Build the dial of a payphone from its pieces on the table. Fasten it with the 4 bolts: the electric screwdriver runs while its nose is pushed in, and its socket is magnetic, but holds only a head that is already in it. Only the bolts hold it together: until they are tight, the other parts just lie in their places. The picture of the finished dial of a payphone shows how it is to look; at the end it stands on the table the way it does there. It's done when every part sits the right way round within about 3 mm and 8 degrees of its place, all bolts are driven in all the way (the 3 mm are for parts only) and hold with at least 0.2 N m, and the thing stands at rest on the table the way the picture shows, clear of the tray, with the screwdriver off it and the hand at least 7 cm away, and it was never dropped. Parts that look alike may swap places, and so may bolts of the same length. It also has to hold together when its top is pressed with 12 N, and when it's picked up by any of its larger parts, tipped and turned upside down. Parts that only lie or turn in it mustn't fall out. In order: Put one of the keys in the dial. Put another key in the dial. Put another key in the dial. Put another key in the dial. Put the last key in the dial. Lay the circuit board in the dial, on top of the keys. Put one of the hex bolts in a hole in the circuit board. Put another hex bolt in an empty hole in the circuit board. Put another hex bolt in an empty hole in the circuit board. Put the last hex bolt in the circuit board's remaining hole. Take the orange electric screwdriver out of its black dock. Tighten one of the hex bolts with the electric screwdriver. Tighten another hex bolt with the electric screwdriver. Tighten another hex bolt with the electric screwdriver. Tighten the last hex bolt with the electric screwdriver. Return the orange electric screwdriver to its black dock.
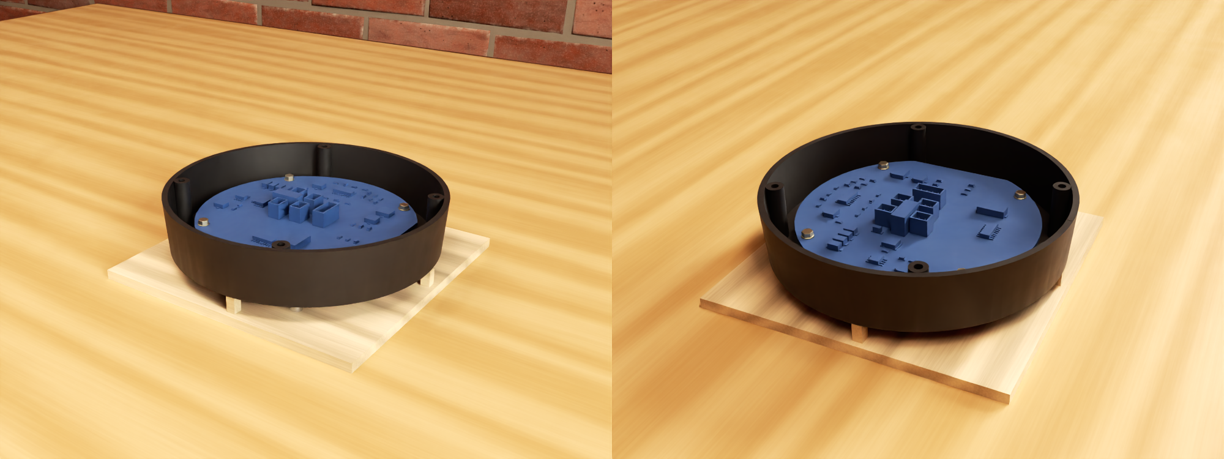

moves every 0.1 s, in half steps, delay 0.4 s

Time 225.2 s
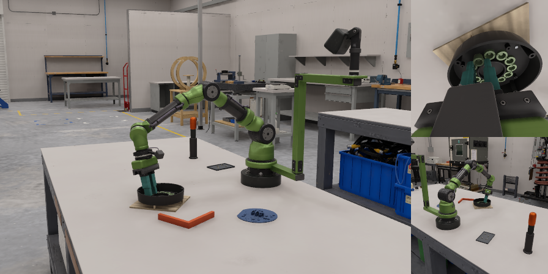C510 R451619631519598489550500587019e503528667

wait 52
R500500500500500500514
R500500500500500500506
hold
hold
R500498500
R500488500
R500472500500500500533
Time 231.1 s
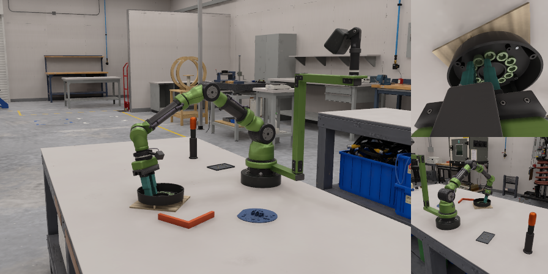C510 R451620631519598489550500587019e502528667

R500468500
R502472499501496502500
R500476500502488506500
R500478503503478510500
R498480507501466514500
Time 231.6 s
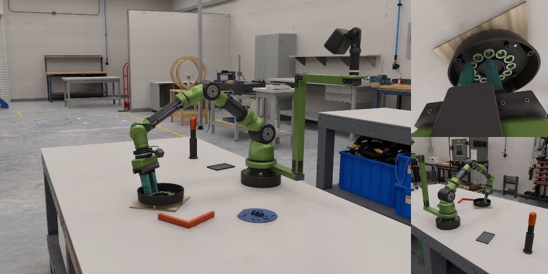C510 R451617631519598489550500587025e503527668

R494482512503456518500
R491486519506456518500
R491492519506462515500
R493498518504470512500
R493498515503476508500
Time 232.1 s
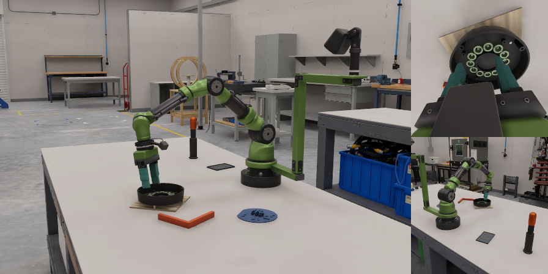C510 R451610631513599493535502594058e507522668

R494500509504486505500
R498500504
R501500502500500500500
R500500500
hold
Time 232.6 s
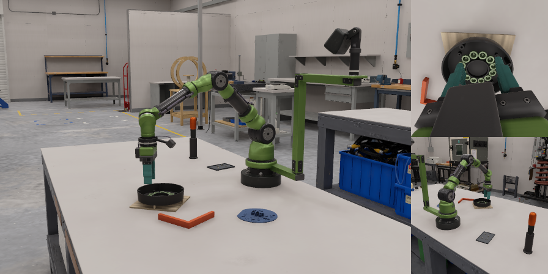C510 R449608636501600499502501600058e510518670

hold
hold
hold
hold
hold
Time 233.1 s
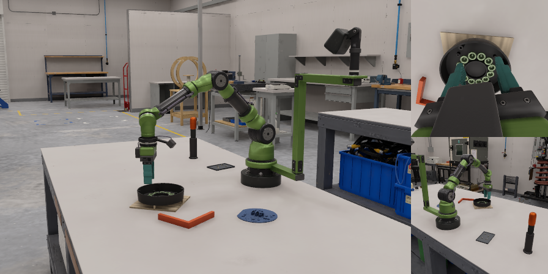C510 R448608637500600500500500600058e510518670

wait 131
R508498497500498500500
R519494491500496500500
R537496483500492500500
R555500477500486500500
R575504470500480500500
R587508463500474500500
R594508459500470500500
R594506459502468499500
R594506459502464499500
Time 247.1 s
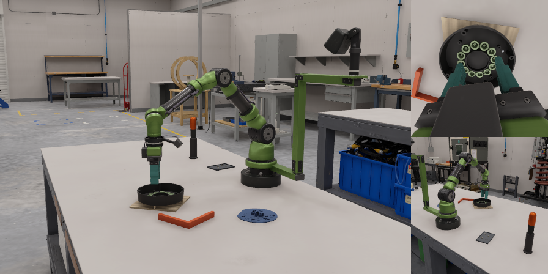C510 R456607633500600500494500600058e515514670

R594506459499462498500
R594508459499464498500
R594508459500464500500
R595506460500462500500
R593506461500462500500
